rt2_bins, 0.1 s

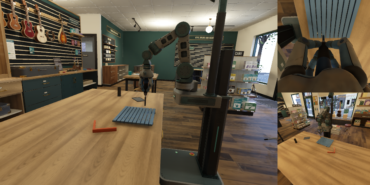R 398 105 182, 1 0 -100, 69 -73 0, 25, tips 0 -23 155, 22 0 156, 0 21 155, -22 0 156. Base. Camera 289 1224 398, 14 -97 -21, -99 -15 4

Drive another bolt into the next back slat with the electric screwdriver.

0 127 129 125 128 128 128 239 128 128 128 128 128 128 128 128 128 128 128 128 128 128 128
